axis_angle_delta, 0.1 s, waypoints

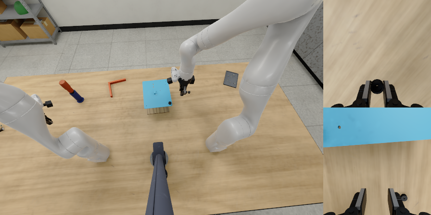R 373 -171 131, -1 0 -100, 100 -4 -1, 31. L 248 617 108, 0 0 -100, -81 -59 0, 17. Camera -96 -5 807, 47 -4 -88, -8 -100 0

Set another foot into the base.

right position: 5.2 -6.2 -4.4; rotation: -0.17 -0.19 -0.97 1.9
left position: 3.7 -9.4 2.2; rotation: -0.37 0.00 -0.93 0.5; gripper: 1.0
